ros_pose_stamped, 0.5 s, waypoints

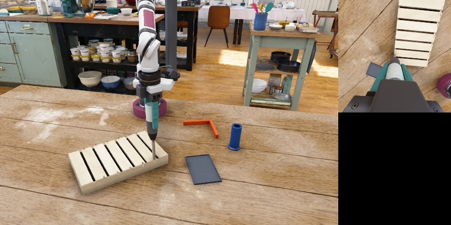R 415 139 951, 1 1 -100, -73 -69 -1, 35. Camera 1113 360 1376, -86 -20 -47, -23 97 0
pose: {position: {x: 0.4145, y: 0.1394, z: 0.9510}, orientation: {x: -0.919, y: 0.395, z: -0.001, w: 0.006}}
gripper: {position: 0.0349}

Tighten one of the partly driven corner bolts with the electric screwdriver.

pose: {position: {x: 0.4271, y: 0.0760, z: 0.9453}, orientation: {x: -0.898, y: 0.387, z: 0.123, w: 0.171}}
gripper: {position: 0.0010}
